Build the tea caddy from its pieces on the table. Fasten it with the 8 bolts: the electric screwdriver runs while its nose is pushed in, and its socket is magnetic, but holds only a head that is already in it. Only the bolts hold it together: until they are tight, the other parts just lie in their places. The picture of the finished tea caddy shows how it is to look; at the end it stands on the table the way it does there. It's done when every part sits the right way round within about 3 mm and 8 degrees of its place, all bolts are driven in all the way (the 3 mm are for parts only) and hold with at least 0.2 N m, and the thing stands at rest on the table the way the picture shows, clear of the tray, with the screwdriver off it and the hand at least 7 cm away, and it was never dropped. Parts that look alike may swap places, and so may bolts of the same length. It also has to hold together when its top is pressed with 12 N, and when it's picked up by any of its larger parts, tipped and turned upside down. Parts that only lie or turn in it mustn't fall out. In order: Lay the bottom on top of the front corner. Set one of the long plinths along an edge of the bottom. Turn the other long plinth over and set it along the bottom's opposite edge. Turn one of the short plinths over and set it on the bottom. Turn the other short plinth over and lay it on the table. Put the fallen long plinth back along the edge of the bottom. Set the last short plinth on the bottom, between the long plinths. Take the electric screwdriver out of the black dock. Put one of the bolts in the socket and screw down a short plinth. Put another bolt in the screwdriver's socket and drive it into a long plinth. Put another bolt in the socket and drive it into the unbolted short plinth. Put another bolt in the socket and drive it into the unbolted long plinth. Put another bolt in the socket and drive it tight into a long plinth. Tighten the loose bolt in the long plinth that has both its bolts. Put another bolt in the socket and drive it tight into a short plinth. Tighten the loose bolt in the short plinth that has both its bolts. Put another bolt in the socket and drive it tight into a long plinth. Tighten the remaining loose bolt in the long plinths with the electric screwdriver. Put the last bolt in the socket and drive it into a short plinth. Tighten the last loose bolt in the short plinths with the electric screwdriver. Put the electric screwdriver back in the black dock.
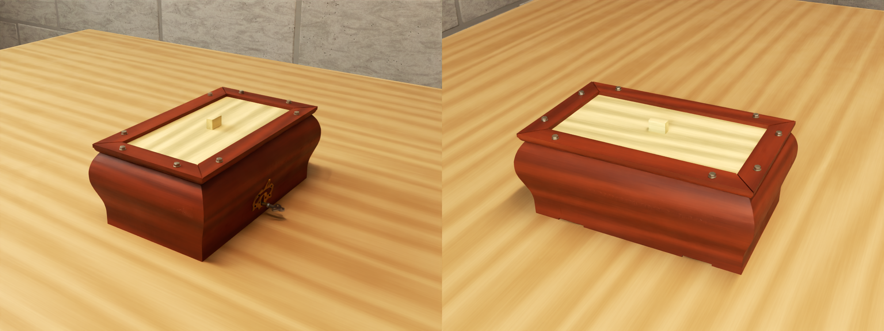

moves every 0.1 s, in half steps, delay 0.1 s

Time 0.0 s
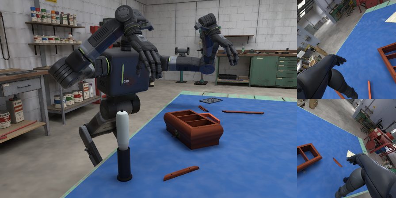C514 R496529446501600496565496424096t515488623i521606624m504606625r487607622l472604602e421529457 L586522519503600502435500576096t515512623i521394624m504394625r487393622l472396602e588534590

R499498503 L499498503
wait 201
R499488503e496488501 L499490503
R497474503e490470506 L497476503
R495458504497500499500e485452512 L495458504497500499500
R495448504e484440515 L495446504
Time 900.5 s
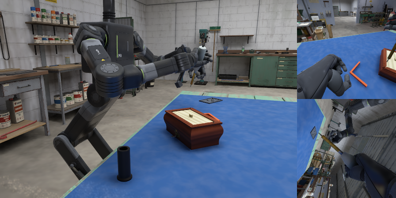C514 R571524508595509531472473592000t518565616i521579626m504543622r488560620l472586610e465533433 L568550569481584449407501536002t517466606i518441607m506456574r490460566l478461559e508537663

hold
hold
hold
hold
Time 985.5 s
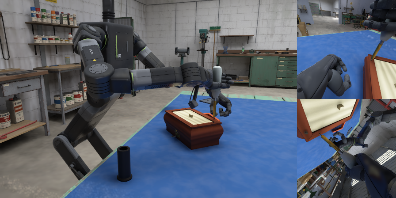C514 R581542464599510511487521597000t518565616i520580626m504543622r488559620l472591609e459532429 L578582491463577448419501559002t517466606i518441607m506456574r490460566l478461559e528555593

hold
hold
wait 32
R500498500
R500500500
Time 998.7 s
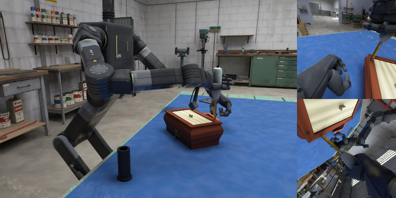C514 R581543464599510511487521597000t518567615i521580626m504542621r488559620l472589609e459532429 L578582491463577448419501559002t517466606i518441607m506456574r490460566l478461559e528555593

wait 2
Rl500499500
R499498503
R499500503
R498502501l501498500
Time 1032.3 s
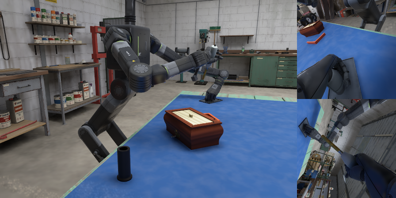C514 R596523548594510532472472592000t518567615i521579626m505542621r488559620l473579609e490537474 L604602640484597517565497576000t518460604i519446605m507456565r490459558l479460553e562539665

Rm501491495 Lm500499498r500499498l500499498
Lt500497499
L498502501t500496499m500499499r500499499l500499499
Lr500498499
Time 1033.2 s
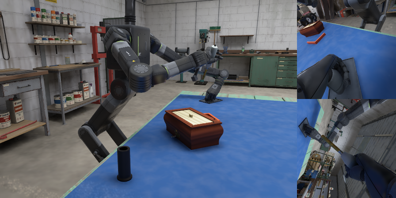C514 R596524548594510532472472592000t518567615i521579626m505542621r488559620l473579609e490537474 L604601639484597517565497576000t518459605i520446606m507455563r490457556l478458551e562539665

hold
hold
Li501504498e490524480
hold
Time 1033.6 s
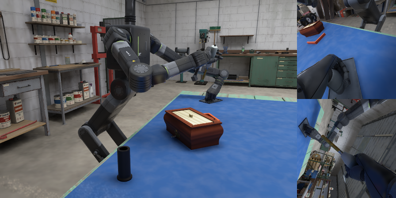C514 R596523548594510532471472592000t518567615i521579626m505542621r488559620l473579609e490537474 L604601640485597517565497576000t518459605i519446607m507455563r490457556l478458551e562541664

L496502501t500495498
hold
hold
hold
hold
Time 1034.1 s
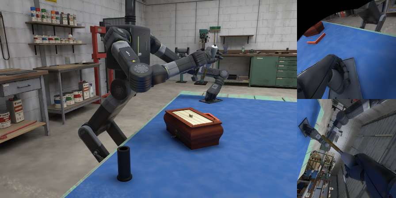C514 R596523548594510532472472592000t518567615i521579626m505542621r488559620l473579609e490537474 L605601639484597517565497576000t518459605i519446607m507455563r490457556l478458551e561542663

hold
Rm501492496
hold
hold
Rm501491495
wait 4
Lt500497499i500503499
L496500501t500499500i500501500
L496498501t500501500i500499500
L496494501t500502500i500498500
Lt500503500i500497500
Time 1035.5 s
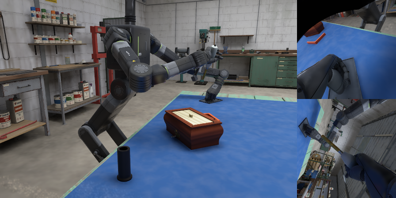C514 R596523548594510532472472592000t518567615i521579626m505542621r488559620l473579609e490537474 L604601640484597517565497576000t518460605i519446607m507455563r490457556l478458551e561542663

L498492501t500503500i500497500m500501503r500501502l500501501
Lt500503501m500501507r500504503l501503503
L498496501i499498501m500502507r500501505l500501504
Lm500501507r500501504l500501503
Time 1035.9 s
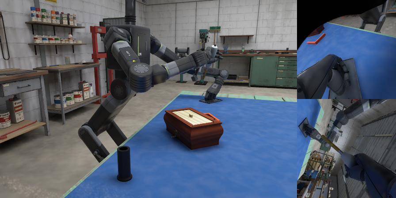C514 R596523548594510532471472592000t518567615i521579626m505542621r488559620l473579609e490537474 L604601640484597517565497576000t518463606i519443607m507456567r490460558l478460553e561542664

Lm500500505r500499505l500499504
Lm500500502l501501504
Lm499499502r500500503l501501504
hold
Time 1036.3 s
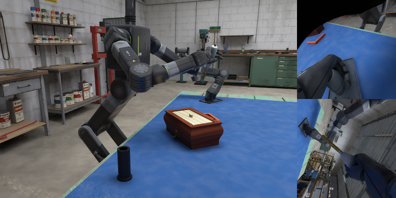C514 R596523548594510532472472592000t518567615i521579626m505542621r488559620l473579609e490537474 L604601640484597517565497576000t518464606i518441608m507457573r490459564l479460558e561542664

Lr500500502
Lr500501501
hold
L497498499t499499500i500502500
L497502499t500498499i501502499
L497506499t500496498i501504498m500500497r500500497l500500498
L498508501t501495497i501505497l501500497
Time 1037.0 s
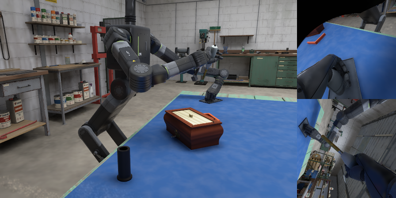C514 R596523548594510532472472592000t518567615i521579626m505542621r488559620l473579609e490537474 L604601640484597517565497576000t518463606i519443607m506456574r490460566l479461559e561542663

L498510501m500500497r500500497
L498506501i500502500m500500497r500500497l501500497
Lm500500497r500500497
Lt500498500m500500497r500500497l500500498
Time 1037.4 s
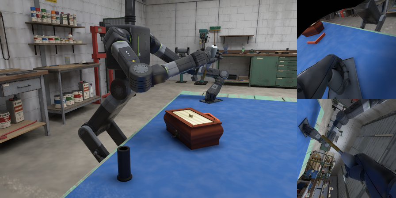C514 R596523548594510532472472592000t518567615i521579626m505542621r488559620l473579609e490537474 L604602640484597517565497576000t518460604i520446605m506456569r490460561l480461556e561542663

L499504503t500497500i500502501m500500497r500500497l500500498
Lm500500497l500500498
Lm500500497r500499498l500499498
Lt500497499i500503500m500500497
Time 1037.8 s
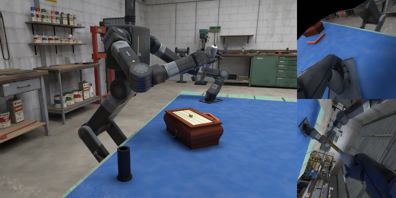C514 R596523548594510532472472592000t518567615i521579626m505542621r488559620l473579609e490537475 L604602640484597517565497576000t518460605i519446606m506456566r491460558l479461553e561542663

L498504501m500499498r499499499l500499499
Li500503499r499499499l500499499
L499504503
Lr500498499l500499499
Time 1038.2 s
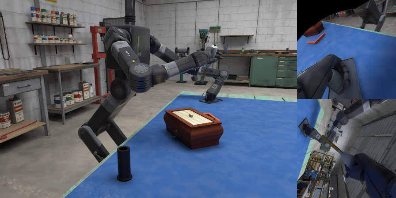C514 R596523548594510532471472592000t518567615i521579626m505542621r488559620l473579609e490537474 L604602640484597517565497576000t518460605i519446606m506455563r490459557l479459552e561542663

Lt500496499
Le496510489
hold
hold
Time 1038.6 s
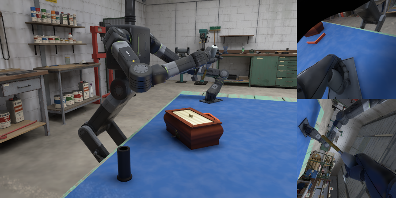C514 R596523548594510532472472592000t518567615i521579626m505542621r488559620l473579609e490537474 L604602640484597517565497576000t518459605i519446606m506455563r490457556l478459551e560543662

hold
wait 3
Li501504499
hold
hold
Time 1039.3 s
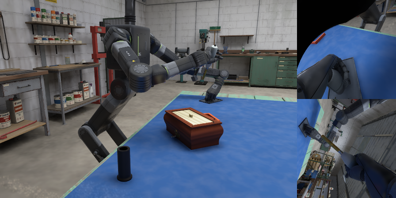C514 R596523548594510532472472592000t518567615i521579626m505542621r488559620l473579609e490537475 L605602640485597517565497576000t518460605i520446606m506455563r490457556l478459551e561543661

L496504501
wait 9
Rm501492496
hold
hold
Rm501491495
hold
hold
hold
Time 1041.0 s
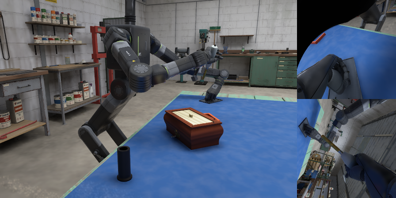C514 R596523548594510532472472592000t518567615i521579626m505542622r488559620l473579609e490537474 L605602640485597517565497576000t518460605i520446606m506455563r490457556l478459551e560543661

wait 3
L494502502t500493497i501507497l500500501
L494498502t501488493i502512493m500500501r500500501
L494490502t502484490i503514490
L496480501t502483489i503515489m501500500r500499500
L500468500l500500499
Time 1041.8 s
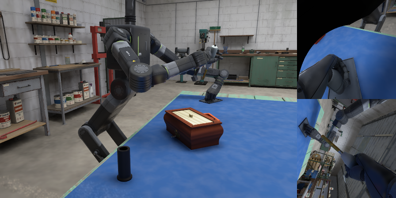C514 R596523548594510532472472592000t518567615i521579626m505542622r488559620l473579609e490537474 L604601640484597517565497576000t518459605i519447607m506455564r490458557l478459552e560544663

L499464498m500500499
L497468499
Lr499500499e504492509
hold
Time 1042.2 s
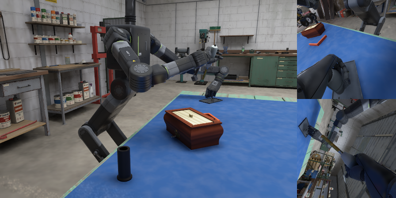C514 R596523548594510532471472592000t518567615i521579626m505542622r488559620l473579609e490537474 L604595640485597517565497576000t518459605i519447607m506455563r490457556l478459551e560543665

hold
hold
L497496499i504516488
hold
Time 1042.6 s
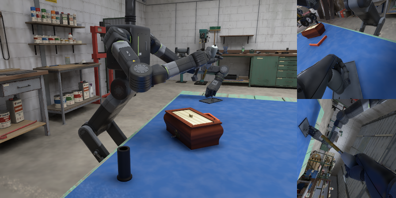C514 R596523548594510532472472592000t518567615i521579626m505542622r488559620l473579609e490537474 L604595640484597517565497576000t518459605i519447607m506455563r489457556l478459551e560542665

hold
hold
hold
hold
hold
hold
hold
hold
Lt502484490
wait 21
L497496499500498500500
L497494497500494500500
L496492495500486500500
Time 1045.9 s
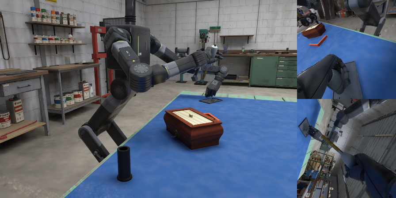C514 R596523548594510532472472592000t518567615i521579626m505542622r488559620l473579609e490537474 L604594639484597517563497577000t518459606i519447607m506455563r489457556l478459551e560542666

L493488492498476501500e489500528
L490486491498468501500
L491484488498464501500
L492484486498462501500
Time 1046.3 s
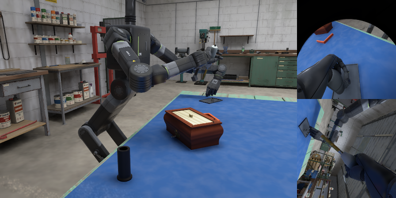C514 R596523548594510532471472592000t518567615i521579626m505542622r488559620l473579609e490537474 L603592637481597513547498588000t518459606i519447607m506455563r489457556l478459551e556544671

L492482484498460501500i504517487
L492482484498462501500
L492484484498462501500
L492484486497462499500
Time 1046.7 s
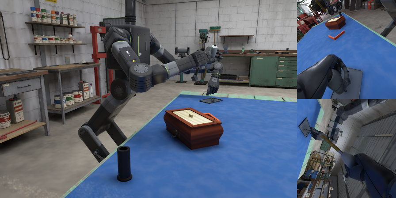C514 R596523548594510532472473592000t518567615i521579626m505542622r488559620l473579609e490537474 L601589633478597506521499598000t518459606i519447607m506455563r489457556l478459551e551547677

L491484486497462499500
L492484486498462501500t502484490
L492484484498462501500
L490484485498462501500
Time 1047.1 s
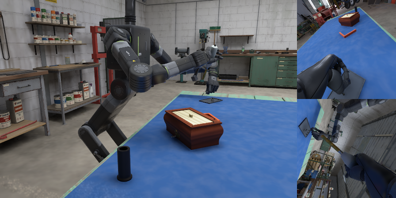C514 R596523548594510532471472592000t518567615i521579626m505542622r488559620l473579609e490537474 L600586630477597498494500600000t518459606i519447607m506455563r489457556l478459551e544549682

L490486485497464503500
L491488482495464508500
L492486484494464511500
L492484484494464511500
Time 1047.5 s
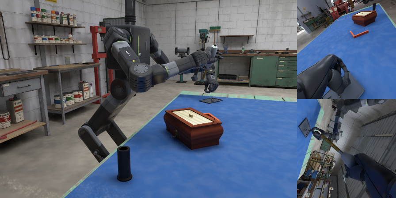C514 R596523548594510532472472592000t518567615i521579626m505542622r488559620l473579609e490537474 L599584626474596489468502595000t518459606i519447607m506455563r489457556l478459551e539552685

L492486484493464509500
L491488482493464509500
L489488483494464511500
L489486483494464511500
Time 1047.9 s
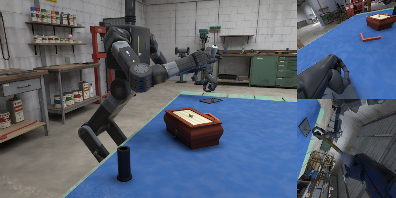C514 R596523548594510532471472592000t518567615i521579626m505542622r488559620l473579609e490537474 L598581622471593478445503584000t518459606i519447607m506455563r489457556l478459551e533554687

L490486485493464509500
L490488485493466509500
L490488485494466511500
L491490482491466510500
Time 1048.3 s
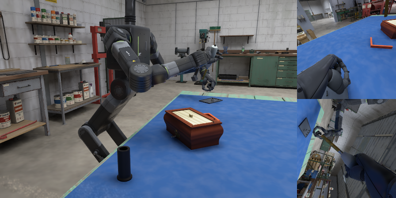C514 R596523548594510532471472592000t518567615i521579626m505542622r488559620l473579609e490537474 L596579619471590466426502567000t518459606i519447607m506455563r489457556l478459551e527557688

L491490482486466509500
L489490483482468509500
L487490483481468507500
R498498501 L487492482481468507500i504517486
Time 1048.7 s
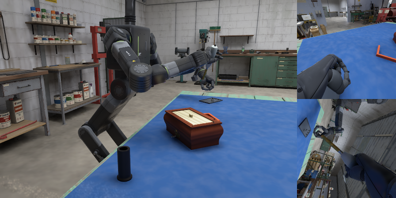C514 R596523548594510532471472592000t518567615i521579626m505542622r488559620l473579609e490537474 L595577615476583450412503548000t518459606i519447607m506455563r489457556l478459551e519561687

R501502508 L487492482481470507500
R507506519 L487492482479470508500
R515514535 L487494482479468508500
R520520548 L487496482479468508500
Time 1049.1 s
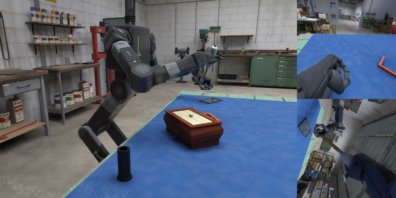C514 R598525552594510532472472592000t518567615i521579626m505542622r488559620l473579609e493538477 L593576611484574434404503527000t518459606i519447607m506455563r489457556l478459551e510566683

R523524560503502501500 L484496480479470508500t502484491
R524524563 L483494479479472506500
R522524564 L484496474475474503500
R522524564500500500500 L483496472472474500500
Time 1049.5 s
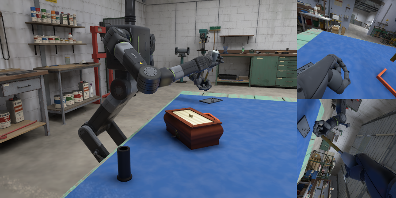C514 R603531564594510531472471592000t518567615i521579626m505542622r488559620l473579609e501541484 L591575607496562422400502506000t518459606i519447608m506455563r489457556l478459551e499572675

R521526560 L483498472471476498500
R518524553 L484498474471476498500
R512518543503500501500 L483496472471476498500e440508455
R508510527 L483492472471476498500e447502469
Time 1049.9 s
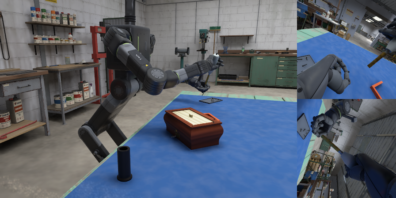C514 R607536576594509532472471592000t518567615i521579626m505542622r488559620l473579609e506545493 L588574602511545411401502488000t518459606i519447608m506455563r489457556l478459551e486575665

R502504512 L487484473478482498500e467500481
L493476475485488499500e485502484
L498472479e500502489
L501476485
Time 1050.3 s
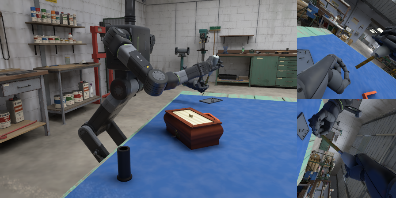C514 R607537578594509532472470591000t518567615i521579626m505542622r488559620l473579609e507546495 L586570598520534408402501479000t518459606i519447608m506455563r489457556l478459551e481575661

L502486493e506502500
R500498500
R500498500 L500498500i504517485
hold
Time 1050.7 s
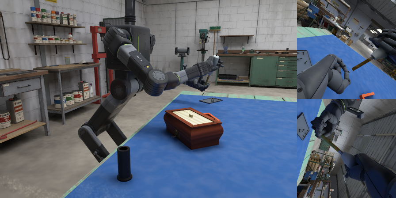C514 R608537578594509532472470591000t518567615i521579626m505542622r488559620l473579609e507546495 L587568597520534408402501479000t518459606i519447608m506455563r489457556l478459551e482575661

hold
hold
Rt502520486 Lt501485491
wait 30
Rm501490494
hold
hold
Rm501491495 Li504517484
hold
L499496498
L500494496
L502492493
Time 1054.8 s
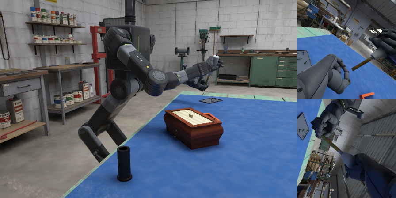C514 R608537578594509532472470591000t518567615i521579626m505542621r488559620l473579609e507546495 L587568597520534408402501479000t518459606i519447608m506455563r489457556l478459551e483575661

L502490493
L500488496
L500488496
L500492496t501486492
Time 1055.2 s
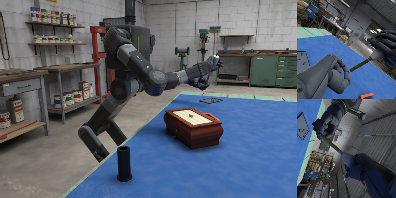C514 R608537578594509532472470591000t518567615i521579626m505542621r488559620l473579609e507546495 L587566596520534408402501479000t518459606i519447608m506455563r489457556l478459551e483576659

Ri501495500
L499496498
hold
L499496498
Ri500495500 L501496497
L500498496
